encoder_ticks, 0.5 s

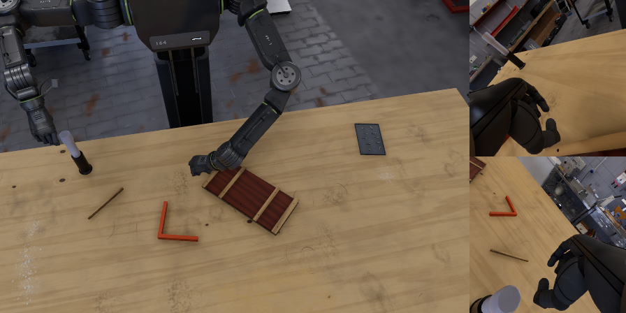R joints 105 111 -109 125 82 -51 1, 374 -420 251, 0 1 -100, 97 26 0, 12, tips 14 22 90, 14 56 92, 5 36 62, -8 34 55, -18 33 50. L joints 65 23 -99 74 118 -53 -84, 443 2 50, -5 -7 -100, 44 89 -8, 5, tips 15 -26 90, 15 -52 91, 5 -36 62, -9 -34 55, -18 -33 50. Torso joints 770. Base. Camera 1145 -16 1200, -54 11 -84, 18 98 1
3240,3307,804,3474,2983,1466,2057,12,14,22,90,14,56,92,5,36,62,-8,34,55,-18,33,50,2790,2306,921,2885,3395,1448,1093,5,15,-26,90,15,-52,91,5,-36,62,-9,-34,55,-18,-33,50,770,0,0,2048

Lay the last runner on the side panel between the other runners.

3240,3303,800,3462,2990,1471,2048,12,14,22,90,15,57,92,5,36,62,-8,34,55,-18,33,50,2789,2297,921,2875,3395,1447,1094,5,15,-27,90,15,-52,91,5,-36,62,-9,-34,55,-17,-33,49,770,21,-39,1998
